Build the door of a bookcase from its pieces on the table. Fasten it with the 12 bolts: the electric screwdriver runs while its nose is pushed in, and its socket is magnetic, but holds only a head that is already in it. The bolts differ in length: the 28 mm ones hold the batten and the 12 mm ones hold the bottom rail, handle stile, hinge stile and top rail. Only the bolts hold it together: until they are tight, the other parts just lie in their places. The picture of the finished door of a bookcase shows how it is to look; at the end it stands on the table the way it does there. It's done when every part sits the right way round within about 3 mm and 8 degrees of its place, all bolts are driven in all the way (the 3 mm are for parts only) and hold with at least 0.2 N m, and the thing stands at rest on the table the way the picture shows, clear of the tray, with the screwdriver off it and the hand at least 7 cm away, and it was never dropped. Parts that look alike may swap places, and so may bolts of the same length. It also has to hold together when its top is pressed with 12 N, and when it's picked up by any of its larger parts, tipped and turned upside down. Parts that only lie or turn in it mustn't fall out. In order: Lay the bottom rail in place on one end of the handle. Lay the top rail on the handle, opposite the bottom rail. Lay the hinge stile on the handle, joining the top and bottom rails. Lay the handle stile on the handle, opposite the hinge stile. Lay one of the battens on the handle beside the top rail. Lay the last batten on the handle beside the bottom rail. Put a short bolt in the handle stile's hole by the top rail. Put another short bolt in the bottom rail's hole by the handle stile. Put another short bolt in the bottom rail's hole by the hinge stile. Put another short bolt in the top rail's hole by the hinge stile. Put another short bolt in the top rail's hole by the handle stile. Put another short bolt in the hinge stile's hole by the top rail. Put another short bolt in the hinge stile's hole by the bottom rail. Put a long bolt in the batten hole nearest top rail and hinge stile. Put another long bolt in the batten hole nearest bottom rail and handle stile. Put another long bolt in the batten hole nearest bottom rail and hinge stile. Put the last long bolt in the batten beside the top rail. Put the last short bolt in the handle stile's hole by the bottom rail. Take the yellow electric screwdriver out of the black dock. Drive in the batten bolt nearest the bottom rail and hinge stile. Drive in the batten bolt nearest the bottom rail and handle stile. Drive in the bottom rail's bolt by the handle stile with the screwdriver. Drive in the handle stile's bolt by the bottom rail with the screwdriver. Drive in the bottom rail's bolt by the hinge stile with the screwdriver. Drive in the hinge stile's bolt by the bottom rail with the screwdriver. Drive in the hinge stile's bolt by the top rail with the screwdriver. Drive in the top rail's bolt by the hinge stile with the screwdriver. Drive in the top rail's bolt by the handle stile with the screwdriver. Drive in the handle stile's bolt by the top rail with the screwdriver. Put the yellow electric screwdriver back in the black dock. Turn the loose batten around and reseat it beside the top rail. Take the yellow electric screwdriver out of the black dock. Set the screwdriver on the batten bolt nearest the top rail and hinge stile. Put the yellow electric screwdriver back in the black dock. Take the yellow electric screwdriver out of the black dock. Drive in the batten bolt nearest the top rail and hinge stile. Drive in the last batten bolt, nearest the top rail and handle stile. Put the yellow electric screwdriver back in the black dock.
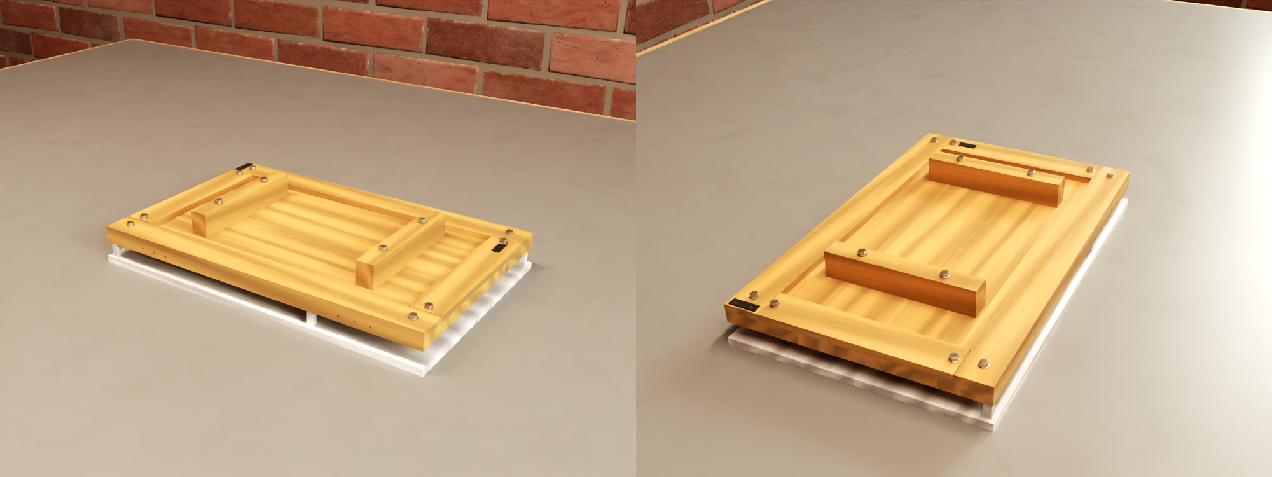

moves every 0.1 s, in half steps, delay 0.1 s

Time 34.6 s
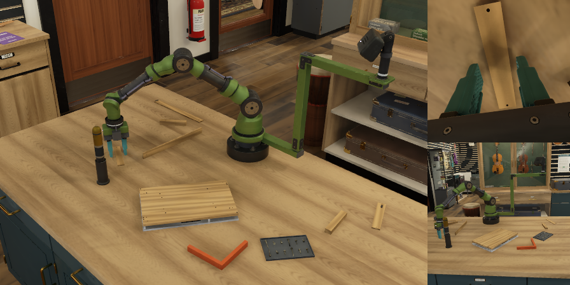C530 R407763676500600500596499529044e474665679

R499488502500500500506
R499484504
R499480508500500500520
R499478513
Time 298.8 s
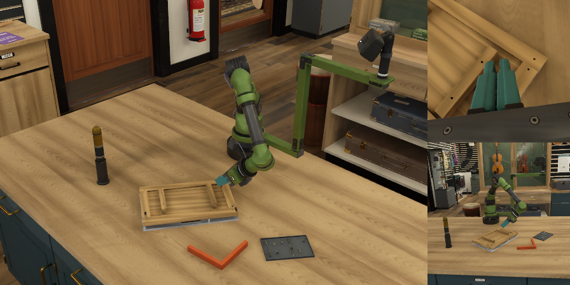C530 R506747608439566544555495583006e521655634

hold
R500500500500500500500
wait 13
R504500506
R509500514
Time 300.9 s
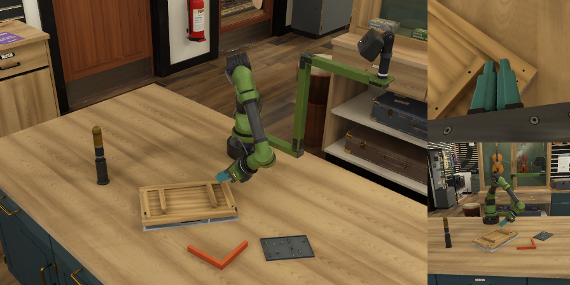C530 R507748614437565543554496584006e522653637

R509518514
R503518508
R501512503
R502506501
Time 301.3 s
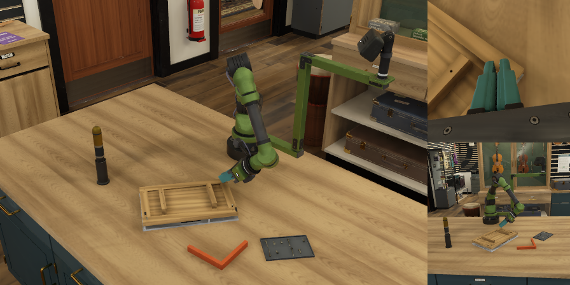C530 R510751618437565544554496584006e523653636

hold
R500502500
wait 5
R497502501
R497502503
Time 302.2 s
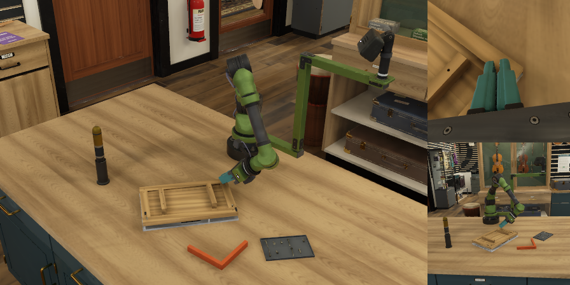C530 R510752618437565544554496584006e523654635

R496502505
R496502505
R494504504
hold
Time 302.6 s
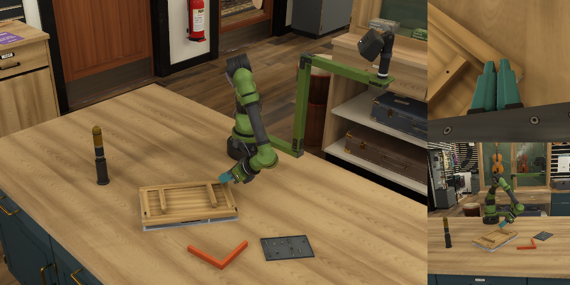C530 R509752619437565544554496584006e522654636

R497502501502500501500
R497500501501500503500
R497500503501500503500
hold
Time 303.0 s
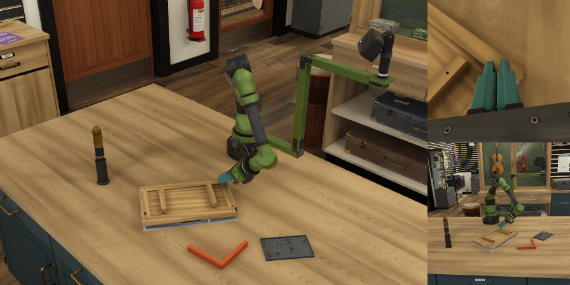C530 R509752619437564544554496584006e522654635

hold
hold
R497502501
R497502501505500504500
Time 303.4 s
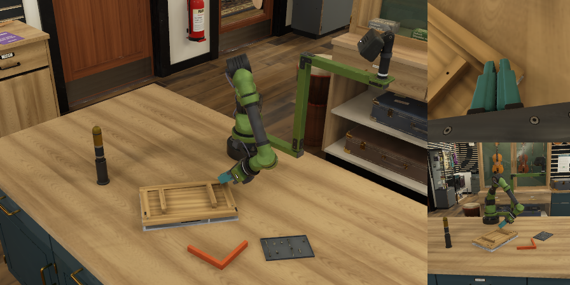C530 R509752619437564544554496584006e522654635

R500500500511500515500
R501500498516500526500
R501500496520500532500
R503500497522500532500
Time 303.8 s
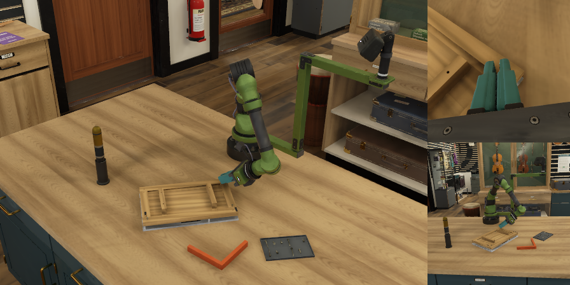C530 R509752618431555548554495584006e526658630

R504500495520498532500
R504500495517498526500
R503500497509500514500
hold
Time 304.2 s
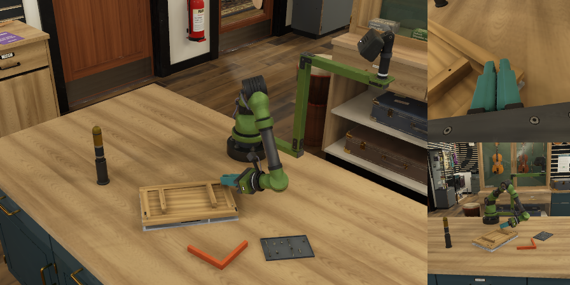C530 R510752618422530554555495583006e536668621

hold
hold
hold
hold
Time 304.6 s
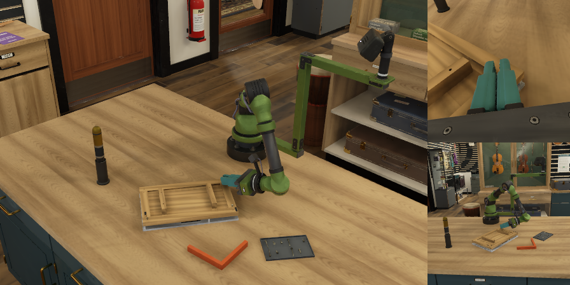C530 R510752618421528555556495583006e537669621

hold
hold
hold
hold
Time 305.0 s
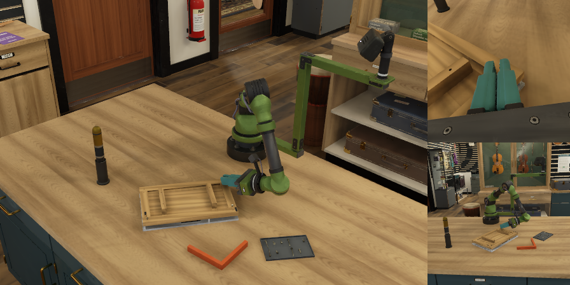C530 R510752618421528555556495583006e536669621

hold
hold
hold
hold
